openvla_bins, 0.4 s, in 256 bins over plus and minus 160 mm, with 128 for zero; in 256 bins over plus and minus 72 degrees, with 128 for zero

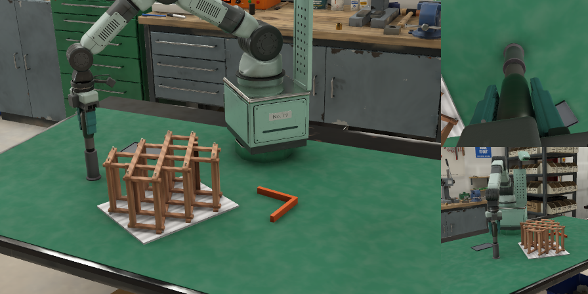R -409 -60 2003, 3 92 40, -61 -30 73, 40. Camera 896, -3 -92 -40

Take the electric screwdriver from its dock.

128 124 126 128 128 128 0
